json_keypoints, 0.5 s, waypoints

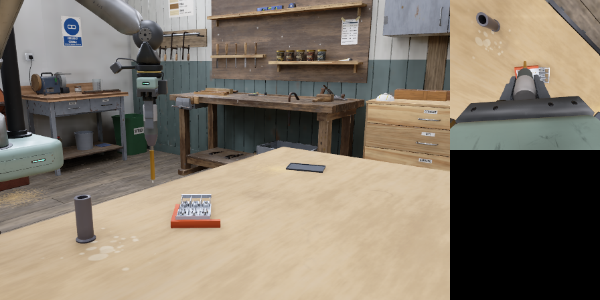R 474 271 272, -1 -1 -100, -65 76 0, 36. Base. Camera 1298 -411 430, -63 75 -22, 77 64 0
{"arm": {"points": [474.3, 271.8, 391.8, 492.1, 249.3, 271.9, 455.4, 292.0, 271.7]}, "base": [0.0, 0.0, 0.000]}

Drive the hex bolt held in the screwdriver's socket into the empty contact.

{"arm": {"points": [501.8, 385.0, 341.6, 516.4, 366.4, 221.7, 486.2, 401.5, 221.5]}, "base": [0.0, 0.2, 0.000]}
